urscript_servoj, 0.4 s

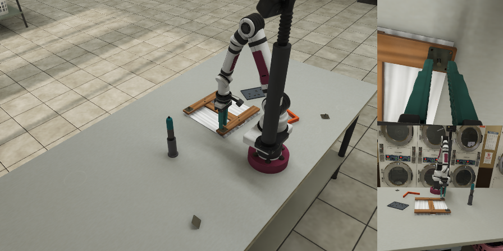R joints 2 21 141 -5 21 -9, 252 -9 60, 0 0 -100, -4 100 0, 20. Camera -442 906 975, 55 -55 -62, -73 -68 -5
servoj([0.0344, 0.3662, 2.4551, -0.0925, 0.3690, -0.1658])
rq_move(192)

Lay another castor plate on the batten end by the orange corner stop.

servoj([-0.1265, 0.3455, 2.3924, -0.0074, 0.5260, -0.0985])
